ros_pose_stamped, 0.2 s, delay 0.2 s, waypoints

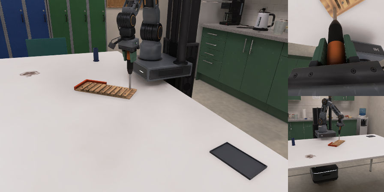R 291 207 188, -14 -7 -99, 45 -89 0, 33. Base. Camera 726 1208 469, -42 -81 -41, -89 45 3
pose: {position: {x: 0.2913, y: 0.2073, z: 0.1879}, orientation: {x: 0.970, y: 0.231, z: -0.076, w: 0.019}}
gripper: {position: 0.0332}
base: {forward: 0.0000, left: 0.0000, turn_left: 0.000}

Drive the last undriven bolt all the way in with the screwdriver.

pose: {position: {x: 0.2911, y: 0.2073, z: 0.1862}, orientation: {x: 0.970, y: 0.231, z: -0.075, w: 0.018}}
gripper: {position: 0.0001}
